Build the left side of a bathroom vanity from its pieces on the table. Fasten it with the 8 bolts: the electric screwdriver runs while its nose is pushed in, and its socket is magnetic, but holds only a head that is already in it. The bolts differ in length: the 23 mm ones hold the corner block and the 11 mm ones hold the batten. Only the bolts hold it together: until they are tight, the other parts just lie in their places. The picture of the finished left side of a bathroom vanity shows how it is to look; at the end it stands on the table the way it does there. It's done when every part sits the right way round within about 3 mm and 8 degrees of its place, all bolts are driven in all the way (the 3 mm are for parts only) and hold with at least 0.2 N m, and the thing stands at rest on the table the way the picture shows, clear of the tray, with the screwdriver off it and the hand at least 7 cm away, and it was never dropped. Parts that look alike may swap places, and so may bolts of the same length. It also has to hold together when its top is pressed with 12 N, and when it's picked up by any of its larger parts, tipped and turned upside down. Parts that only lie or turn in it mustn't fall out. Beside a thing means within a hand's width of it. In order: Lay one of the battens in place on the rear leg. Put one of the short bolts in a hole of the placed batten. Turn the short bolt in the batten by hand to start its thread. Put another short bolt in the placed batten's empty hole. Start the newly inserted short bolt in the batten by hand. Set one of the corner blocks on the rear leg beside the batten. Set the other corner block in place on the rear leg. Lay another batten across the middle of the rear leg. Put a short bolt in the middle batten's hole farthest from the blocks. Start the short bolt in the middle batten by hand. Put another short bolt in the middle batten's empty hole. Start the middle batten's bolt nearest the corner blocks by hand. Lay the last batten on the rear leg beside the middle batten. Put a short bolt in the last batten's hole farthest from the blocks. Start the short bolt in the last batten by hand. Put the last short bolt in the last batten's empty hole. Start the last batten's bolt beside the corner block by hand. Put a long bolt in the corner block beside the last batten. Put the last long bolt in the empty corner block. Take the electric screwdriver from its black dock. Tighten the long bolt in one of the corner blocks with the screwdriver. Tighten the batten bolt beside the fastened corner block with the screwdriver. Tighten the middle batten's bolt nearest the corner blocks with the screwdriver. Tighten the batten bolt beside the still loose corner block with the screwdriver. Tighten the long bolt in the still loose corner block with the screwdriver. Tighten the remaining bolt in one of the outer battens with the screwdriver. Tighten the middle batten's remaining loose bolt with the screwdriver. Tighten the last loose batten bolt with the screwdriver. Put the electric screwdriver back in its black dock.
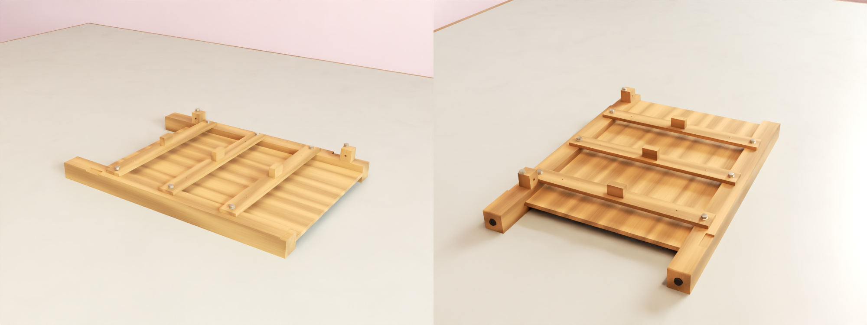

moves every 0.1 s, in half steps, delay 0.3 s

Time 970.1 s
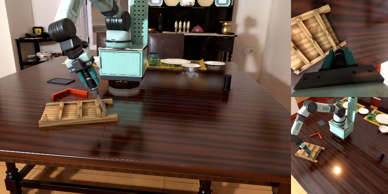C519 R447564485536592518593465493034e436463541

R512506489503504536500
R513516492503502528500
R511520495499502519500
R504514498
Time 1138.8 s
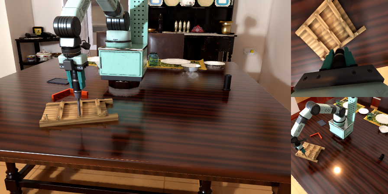C519 R433567480504599515597499476032e444465538

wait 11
R500506500
R500510500
R500510500
R500508500
R502508501
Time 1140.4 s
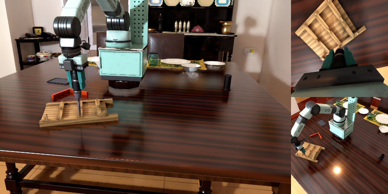C519 R433568479504599515597499476032e444465538

R502510501
hold
hold
hold
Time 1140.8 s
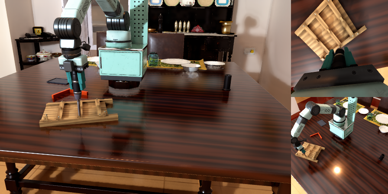C519 R433569479504599515597500476032e444466538

hold
R499508502
hold
R500508500
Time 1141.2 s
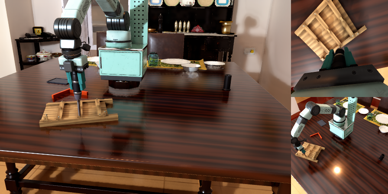C519 R433569479504599515597500476032e444466537

R502508501
hold
hold
R500508500
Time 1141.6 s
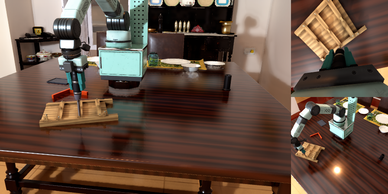C519 R433569479504599515597500476032e444466537

hold
hold
R501508503
hold
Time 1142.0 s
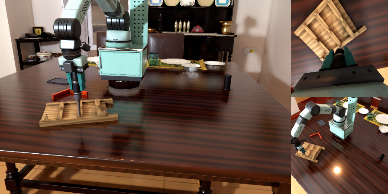C519 R433569479504599515597500477032e444466537

R502508501
hold
hold
R499508502
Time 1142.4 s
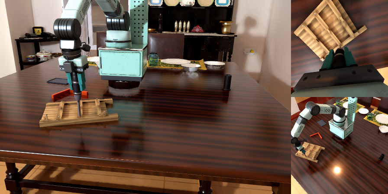C519 R433569479504599515597500476032e444466537

hold
R500510500
R502508501
hold
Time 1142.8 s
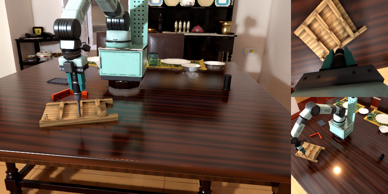C519 R433569479504599515597499477032e444466537

R501508503
hold
hold
R500508500
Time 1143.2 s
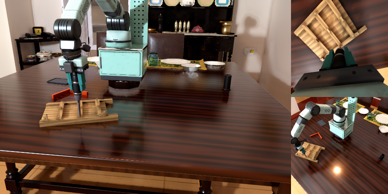C519 R433570479504599515597500477032e444466537

hold
hold
hold
R502510501
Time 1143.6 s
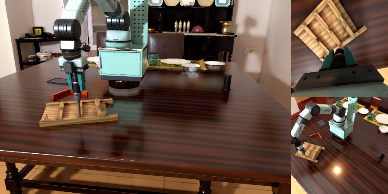C519 R433570479504599515597500477032e444467537

hold
R501508503
R501508506
hold
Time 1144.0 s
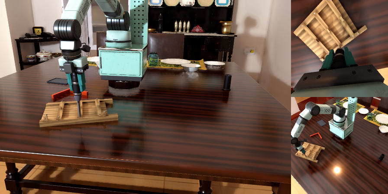C519 R433570479503599514597500478032e444466537

hold
hold
R503510507
hold
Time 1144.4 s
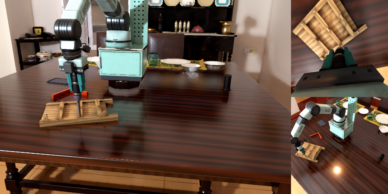C519 R433570479503599513597500477032e444466537

hold
hold
hold
hold
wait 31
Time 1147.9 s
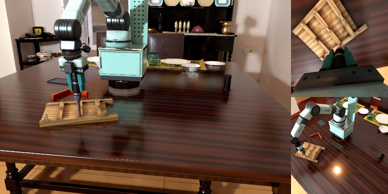C519 R433570479503599513597500477032e444466537

hold
hold
hold
hold
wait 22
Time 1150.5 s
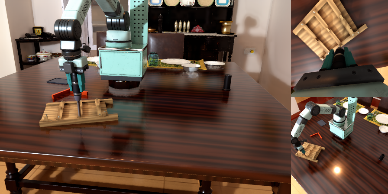C519 R433570479503599513597500476032e444466537

hold
hold
hold
hold
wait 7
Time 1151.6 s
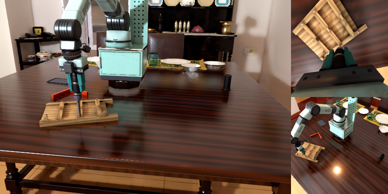C519 R433570479503599513597500476032e444466537

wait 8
R503504507
R499500509503502495500
R488502511500500486500
R478506512499500476500
R472508513498500470500
R471510514497500469500
R471512514497500469500
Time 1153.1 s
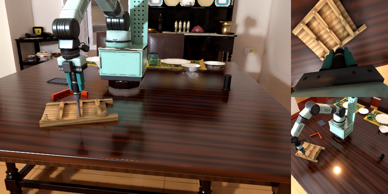C519 R431569479510599511597492477032e437466539

R474514514498498470500
R479510513498498477500
R488506511500498486500
R497498508
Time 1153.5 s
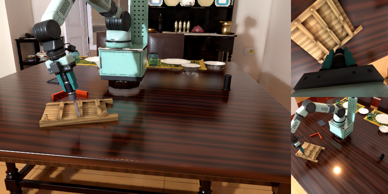C519 R424570481533594506592469477032e422470543

R499488504
R501472503505500503500
R496462495504502508500
R488462485505504518500
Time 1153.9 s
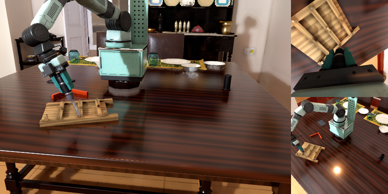C519 R422571482541591504589461478032e419471544

R478468476507508526500
R468480472507510529500
R462488470508510532500
R467500471508508532500
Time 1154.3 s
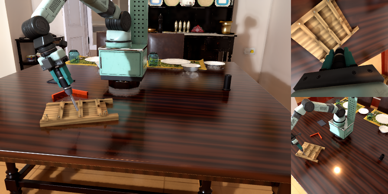C519 R420564480533594507592470475032e424468543

R476508474504508529500
R488518485501506520500
R497522493501504510500
R499516497
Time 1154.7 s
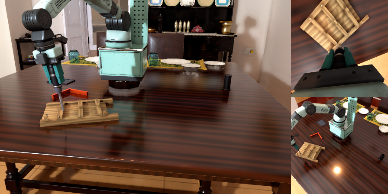C519 R413562474511599511594493467032e432472538

hold
hold
hold
hold
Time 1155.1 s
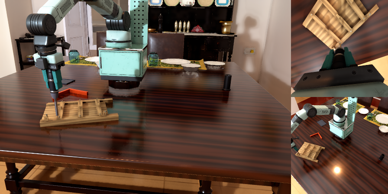C519 R412566472505599511594500465032e434474536

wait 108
R501500503
R503500507
R505502511
R505502511
R504502508
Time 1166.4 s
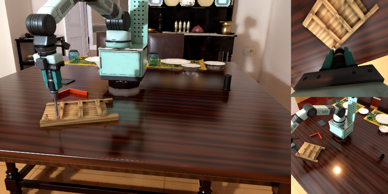C519 R412566473505599511594499465032e434473537

hold
R500502500
R500502500
R500502500
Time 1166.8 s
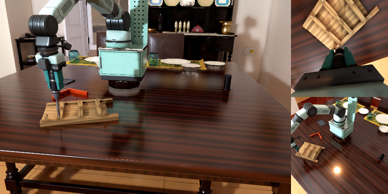C519 R413567475505599511594499465032e434472537

R500502500
hold
R500502500
hold
